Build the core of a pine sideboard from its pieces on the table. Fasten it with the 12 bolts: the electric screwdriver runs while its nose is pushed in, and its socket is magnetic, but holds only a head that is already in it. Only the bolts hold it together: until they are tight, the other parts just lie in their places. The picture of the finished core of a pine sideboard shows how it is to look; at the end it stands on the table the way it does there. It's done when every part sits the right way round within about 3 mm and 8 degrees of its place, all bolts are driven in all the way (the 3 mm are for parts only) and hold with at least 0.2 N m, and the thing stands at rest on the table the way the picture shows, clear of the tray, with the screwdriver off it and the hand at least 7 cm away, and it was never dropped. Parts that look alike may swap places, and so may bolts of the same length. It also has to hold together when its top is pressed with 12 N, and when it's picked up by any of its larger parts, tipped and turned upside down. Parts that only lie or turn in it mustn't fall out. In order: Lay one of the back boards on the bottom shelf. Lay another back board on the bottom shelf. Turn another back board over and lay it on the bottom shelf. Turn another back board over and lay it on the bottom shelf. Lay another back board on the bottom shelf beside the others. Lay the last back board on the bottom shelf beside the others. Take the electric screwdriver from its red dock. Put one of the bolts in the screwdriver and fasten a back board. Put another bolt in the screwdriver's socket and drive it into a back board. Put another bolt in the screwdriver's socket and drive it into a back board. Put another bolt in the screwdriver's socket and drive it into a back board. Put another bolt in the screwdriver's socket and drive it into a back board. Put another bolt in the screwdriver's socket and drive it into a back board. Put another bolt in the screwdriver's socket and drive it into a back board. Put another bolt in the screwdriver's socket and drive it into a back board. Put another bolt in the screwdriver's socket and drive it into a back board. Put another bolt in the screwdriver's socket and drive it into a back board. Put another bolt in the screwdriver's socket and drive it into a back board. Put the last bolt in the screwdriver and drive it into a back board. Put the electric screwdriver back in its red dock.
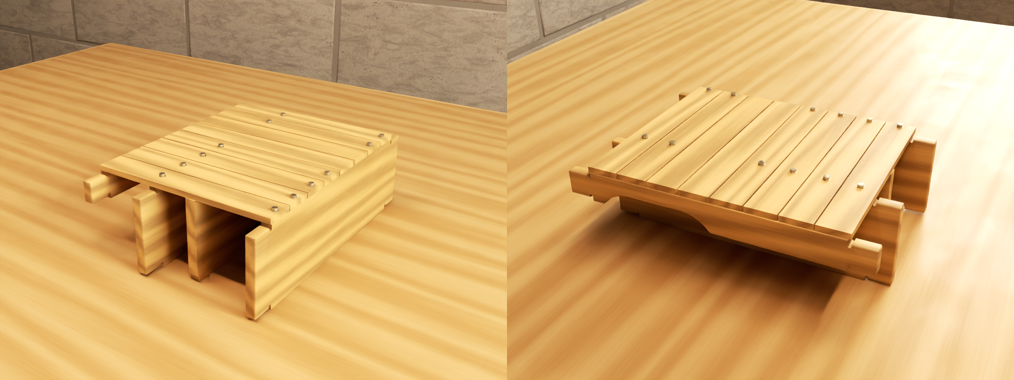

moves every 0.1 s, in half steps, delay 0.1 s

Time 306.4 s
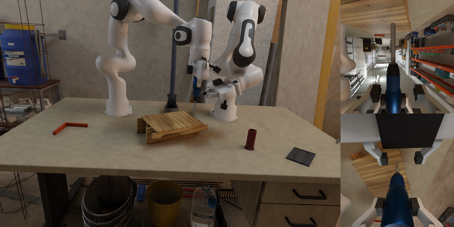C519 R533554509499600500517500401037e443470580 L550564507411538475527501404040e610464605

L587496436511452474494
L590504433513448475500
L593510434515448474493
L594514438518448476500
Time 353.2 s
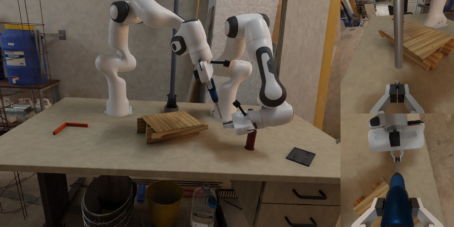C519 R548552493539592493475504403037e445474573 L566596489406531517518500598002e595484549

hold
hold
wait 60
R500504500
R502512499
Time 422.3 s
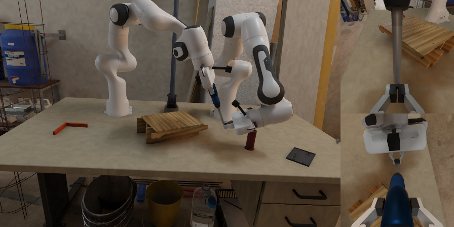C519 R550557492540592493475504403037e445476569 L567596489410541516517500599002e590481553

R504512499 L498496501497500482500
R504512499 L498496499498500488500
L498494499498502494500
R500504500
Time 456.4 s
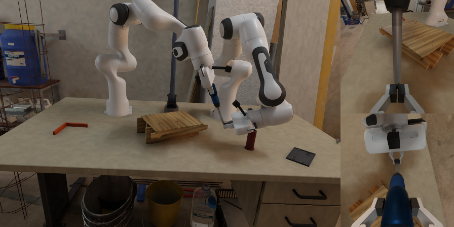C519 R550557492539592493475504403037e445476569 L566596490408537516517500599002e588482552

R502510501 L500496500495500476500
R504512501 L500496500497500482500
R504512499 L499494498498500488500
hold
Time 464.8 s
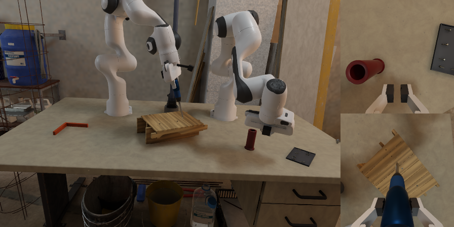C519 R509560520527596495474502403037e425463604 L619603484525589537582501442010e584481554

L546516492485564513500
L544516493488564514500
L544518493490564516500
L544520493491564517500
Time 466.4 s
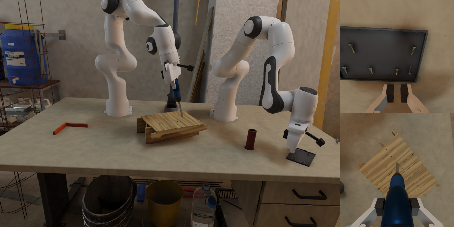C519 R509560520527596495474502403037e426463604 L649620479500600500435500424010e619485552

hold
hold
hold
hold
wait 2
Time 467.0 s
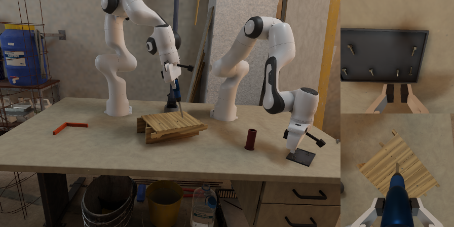C519 R509560520527596495474502403037e426463604 L649621479500600500435500424010e620485552

hold
hold
hold
hold
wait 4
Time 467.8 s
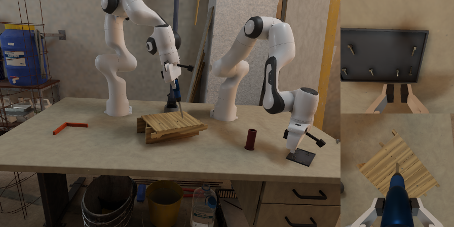C519 R509560520527596495474502403037e426463604 L649621479500600500435500424010e620485552

hold
hold
hold
hold
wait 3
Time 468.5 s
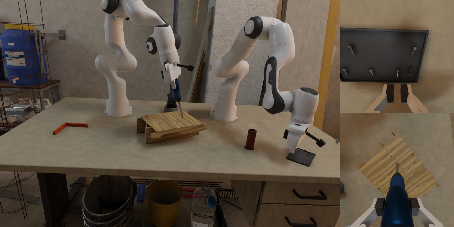C519 R509560520527596495474502403037e426463604 L649621479500600500435500424010e620485552

hold
hold
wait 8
R500500500 L500504500
R502504501 L500510500
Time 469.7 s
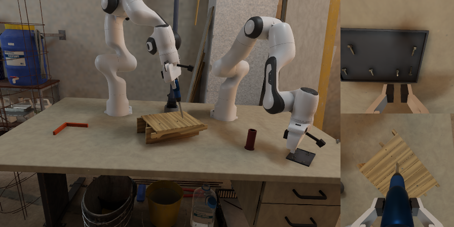C519 R509560520527596495474502403037e426463604 L649621479500600500435500424010e620486552

R502508501 L498516501
R502510501 L500520500
R500508500 L500518500
R500506500 L500512500
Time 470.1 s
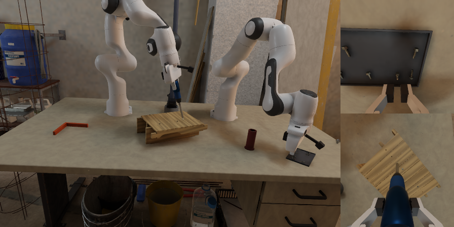C519 R510562521527596495474502403037e426463603 L649624479500600501435500424010e621488550

R498504501 L499508498
R496502501 L499510498
R494500500 L500508500
R496498499
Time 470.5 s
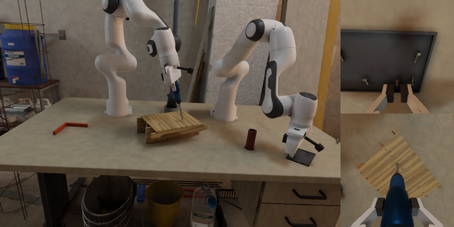C519 R509563521527596495474502403037e426463603 L649626479500600501435500424010e621489549

R504498499502500506500 L500502500
R514496498504500511500
R524494497503500518500 L500502500
R534496494505498522500
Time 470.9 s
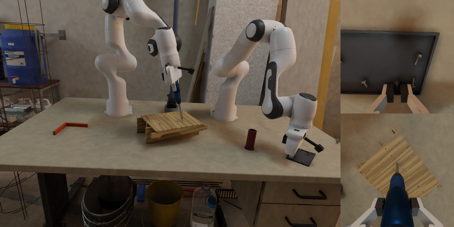C519 R511562520522598496474502404037e428463600 L649627479500600500435500424010e621489549

R539496492506498525500
R537496491506500525500 L500502500500500500490
R532498494504500520500
R522500495502500514500
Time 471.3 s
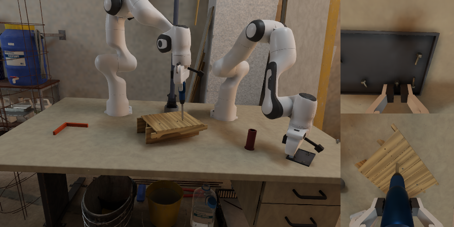C519 R519562519504600500474500403037e434465590 L649627479500600500435500424003e621489548

R512500498
hold
hold
hold
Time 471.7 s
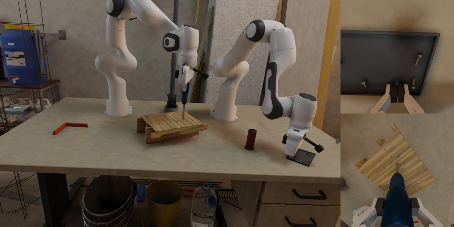C519 R521562518499600500474500403037e435466588 L649627479500600500435500424001e621489548

hold
R500498500
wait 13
L500498500
R500502500 L500490500
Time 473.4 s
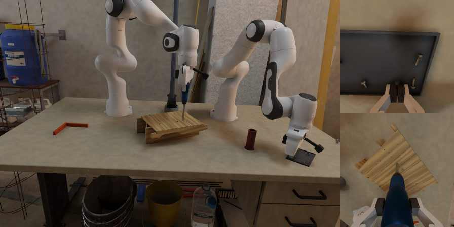C519 R521562518499600500474500403037e435466588 L649627479500600500435500424002e621489548

R500506500 L500480500500498500500
R500508500 L498466499497486497500
R501508502 L496456499493470492500
R501512502 L488452502493456485500
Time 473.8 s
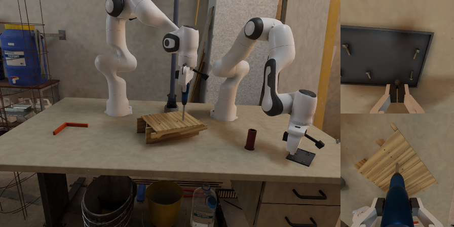C519 R521563518499600500474500403037e435466587 L648620479503600498445500417002e618485552

R501512502 L478452505493446483500
R500510500 L468454504494440479500
R500510500 L464458505495438478500
L456464505499438477500
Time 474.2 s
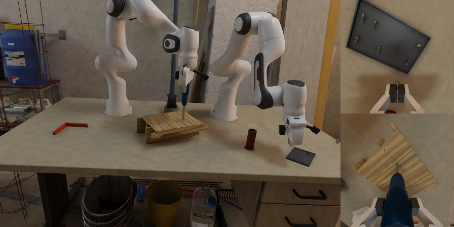C519 R521564518499600500474500403037e435466587 L643611480517598498486500401002e604479556

L456466505501438477500e425488515
L452468506505440475500
L452470508508438477500
R498510501 L450474509508438479500
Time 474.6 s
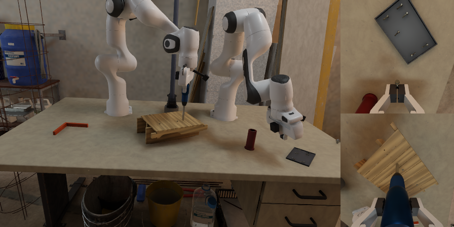C519 R521564518499600500474500403037e435466587 L633604482531594511533500405002e590477559

L449476509510438478500
L446478508515438481500
L444478509518438482500
L442480509519438486500
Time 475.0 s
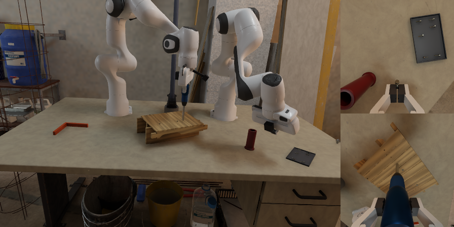C519 R521564518499600500474500403037e435466587 L622599484533588535572500431002e583479557

L442480509519440488500
L442482509522438489500
R500510500 L440484510524438490500
L440486510525436494500e484540463
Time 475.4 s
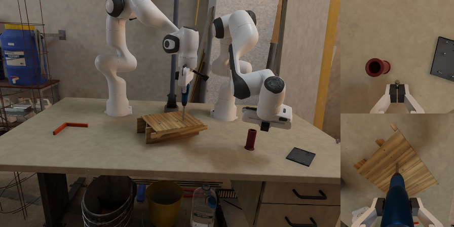C519 R521564518499600500474500403037e435466587 L609594486519579559595499470002e579485552

L440488508525436499500
L440488508523438501500
L440488508524438503500
L440490508523436508500
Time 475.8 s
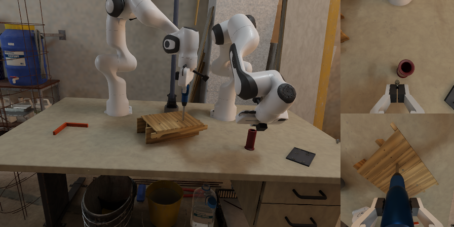C519 R521564518499600500474500403037e435467587 L596592488489568573599499516002e579490546

L437492507522436510500
L437492507521436513500
R498510501 L437492507519436515500
L440496504517434516500e512488507
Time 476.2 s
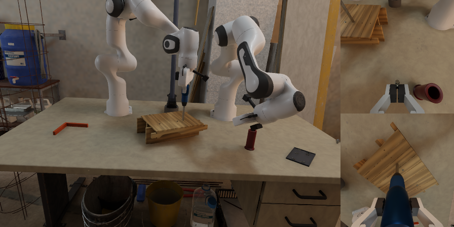C519 R521564518499600500474500403037e435467587 L583590489451555568581500559002e583491544

R500510500 L440498502516434518500
L438506502514436519500
L444512502510438520500
L456522501508442519500
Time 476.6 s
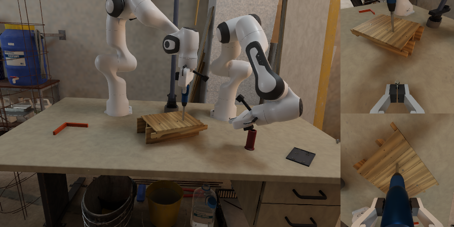C519 R521564518499600501474500403037e436467587 L570591490418540542545499589002e585487548

L472528498505450515500
L485526498504464511500
L496518499500476508500
L502510499
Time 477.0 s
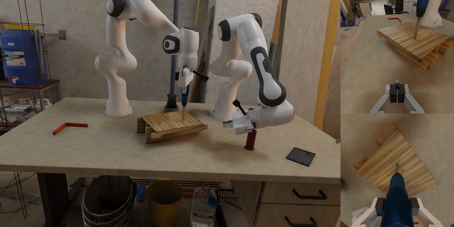C519 R521564518499600500474500403037e436467587 L566595489407531518519500598002e586486548

R500510500 L500504500500496500500
hold
hold
hold
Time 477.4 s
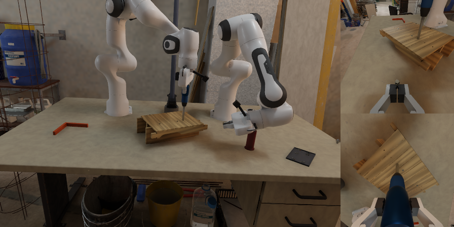C519 R521565518499600501474500403037e436467586 L566596489406531516517500599002e586486548

hold
hold
hold
hold
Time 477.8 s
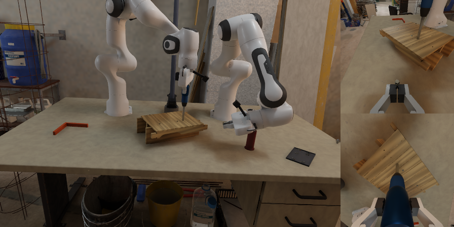C519 R521565518499600501474500403037e436467586 L566596489406531516517500599002e586486548

hold
hold
hold
hold
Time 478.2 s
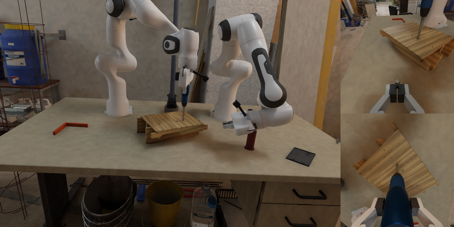C519 R521565518499600500474500403037e436467586 L566596489406531516517500599002e586486548

hold
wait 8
R497506497502500499500
R496500489507498496500
R493498477517500495500
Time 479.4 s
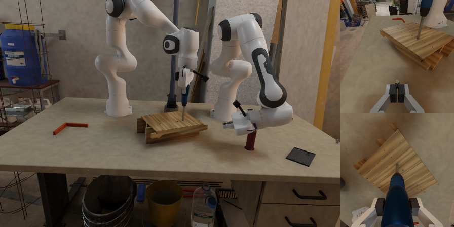C519 R521564517500600503475503403037e436467586 L566596489406531516517500599002e586486548

R489504464527500492500
R486508454533502490500
R485512450534502489500
R487512456531500493500
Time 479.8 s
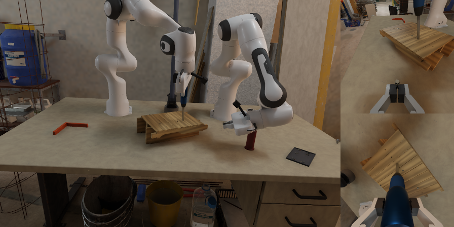C519 R518565508506596527476528407037e437471574 L566596489406531516517500599002e586486548

R489510464524500495500
R493502477514500498500
R496490487
R503474495498502499500
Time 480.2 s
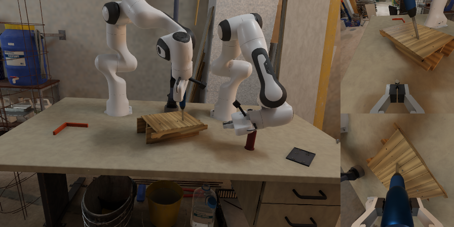C519 R517566503509592539476540411037e438475566 L566596489406531516517500599002e586486548

R513458496492502494500
R527454492486502490500
R548460485479504486500
R563470481474506483500
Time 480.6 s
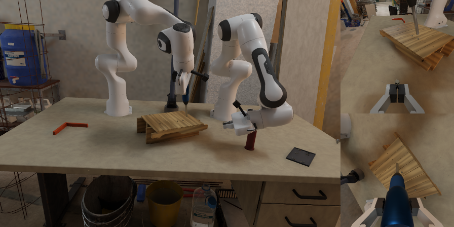C519 R523558501516594529477533408037e437472570 L566596489406531516517500599002e586486548

R570476476471506482500
R570478475469506480500
R572480476469506480500
R568482477471504482500
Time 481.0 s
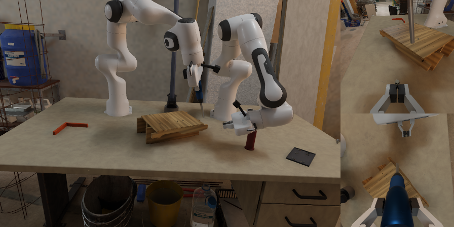C519 R538553496530595508476515404037e439473572 L566596489406531516517500599002e586486548

R559486482476504484500
R544492487481504487500
R527500492488502489500
R513504494494502494500
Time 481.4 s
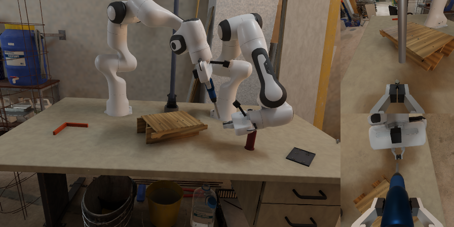C519 R548552493538592494475504403037e442474571 L566596489406531516517500599002e586486548

hold
R502500499498500499500
hold
hold
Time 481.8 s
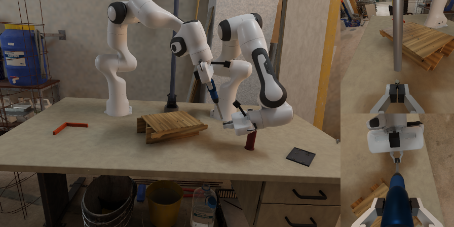C519 R548552493540592492475503403037e442474571 L566596489406531516517500599002e586486548

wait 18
R500506500
R500514500
R502520499
R504518499
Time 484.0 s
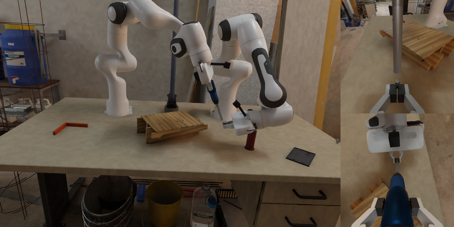C519 R548554493540591492475503403037e443475570 L566596489406531516517500599002e586486548

R504514501
R504508501
R504502499
R504502499 L500498500
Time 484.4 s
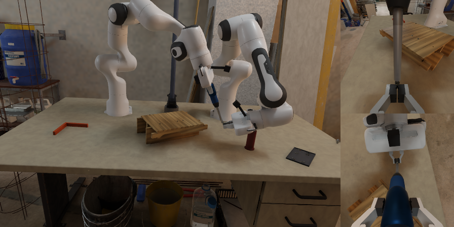C519 R549557493540591492475503403037e443475569 L566596489406531516517500599002e586486548

R504502499
R504502499
R504502499
R504502501
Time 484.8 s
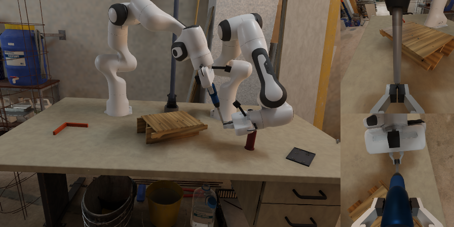C519 R550557492540591493475503403037e444476568 L566596489406531516517500599002e586486548

L500498500497500490500
R502504501 L500498500496500480500e484482524
R502506499 L499496498495500476500
R502508499 L500496500495502476500
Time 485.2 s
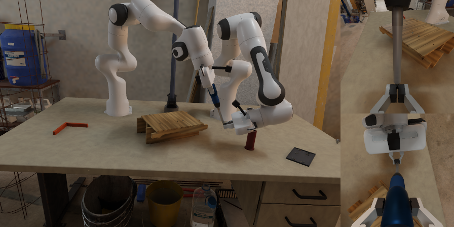C519 R550557492539592492475503403037e444476568 L566596489409540516517500599002e584483552

R504510499 L500494500496500480500
R504512499 L498494499498500486500
L499496498
hold
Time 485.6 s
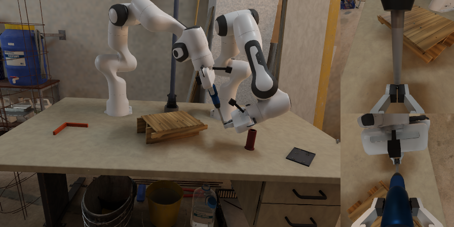C519 R551558492540591493475503403037e444476568 L567596489415551515517499599002e583480556

R500502500
R498498501
hold
R500500500
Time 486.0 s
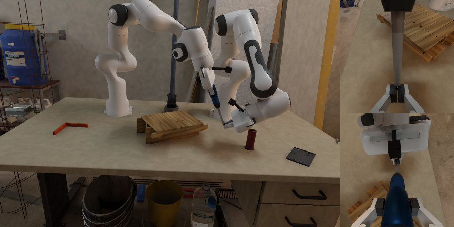C519 R550558492540591492475503403037e444476568 L567596489415551515517500599001e583480556

R500500500
hold
hold
hold
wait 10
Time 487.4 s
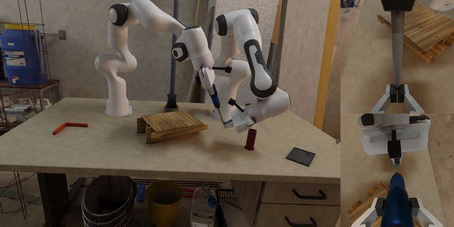C519 R550558492540591492475503403037e444476568 L567596489415551515517500599001e583480556

hold
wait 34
R500498500
L500500500499500498514
R500498500 L500500500499500498509
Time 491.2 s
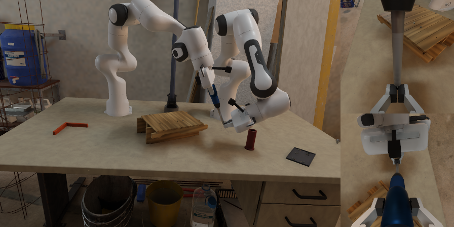C519 R550557492540591492475503403037e444476568 L566596489415551515517500599001e583480556

L500500500500500500500
hold
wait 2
R500496500
L508496500
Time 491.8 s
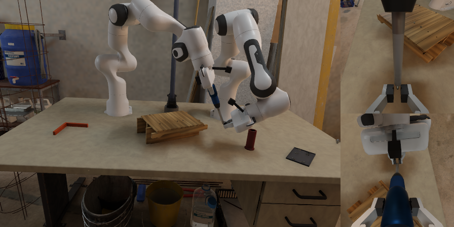C519 R550558492540592493475503403037e444476568 L566596489415551515517500599010e583480556

L518488499
R496492501 L532476496499510496500
R490482503 L543466495498524494500
R477474513500500500500 L555466496496542489500
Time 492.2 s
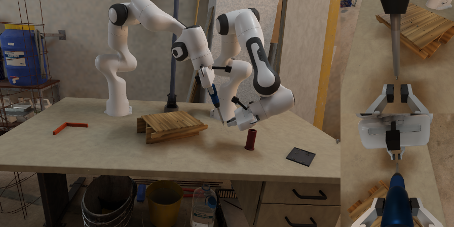C519 R549556493540591492475503403037e443475569 L572591489418553521525500597010e585479557

R463474528501500502500 L565472499495558485500
R448482549501500504500 L567482500493568483500
R436496565502500506500 L571492499489570485500
R433506575502500506500 L571500501487570485500e485522477
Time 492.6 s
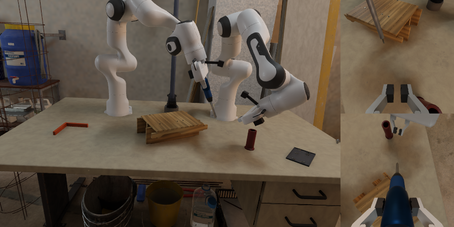C519 R539553502538592493475503403037e437469581 L587587489441564550566501576010e586482552

R431508575502500506500 L573504501487568485500
R434506577502500508500 L571508499486568488500
R434506577502500508500 L573510499483568491500
R434506577502498506500 L571510499481568493500
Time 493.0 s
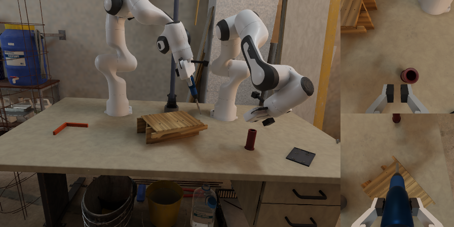C519 R524554518534594493474503403037e430464599 L603588489476574563594501535010e583484550

R431504575502500506500 L570512497482568495500
R431504575502500508500 L572514497480568496500
R431504575502500508500 L572516497480568498500
R431504575502500506500 L570516495480568502500e504478528
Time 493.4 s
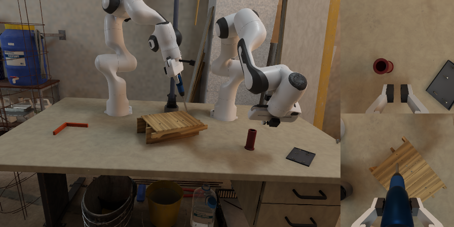C519 R510556534531595494474502403037e421464619 L618591488507583556599501485010e584481554

R433504575502500506500 L568518496480570504500
R439506567502498506500 L568518496479568506500
R450510557502498506500 L565520495482568510500
R466514538 L565522495483568512500
